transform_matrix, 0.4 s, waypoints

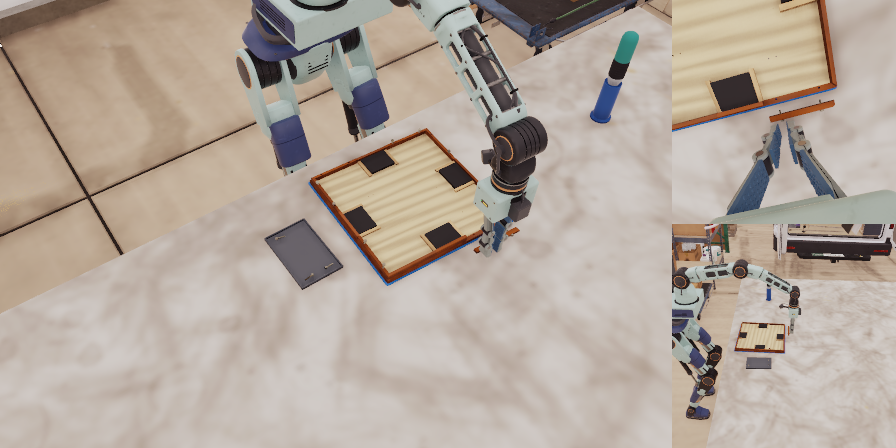R 707 -44 35, 0 0 -100, 5 100 0, 13. Base. Camera 1214 -738 1099, -53 34 -78, 56 83 -1
matrix: -0.999 0.053 -0.001 0.707 0.053 0.999 0.002 -0.044 0.001 0.002 -1.000 0.035; gripper: 0.013
base: 0.000 0.000 0.000

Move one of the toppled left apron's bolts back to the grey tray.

matrix: -0.999 0.053 -0.001 0.707 0.053 0.999 0.001 -0.044 0.001 0.001 -1.000 0.020
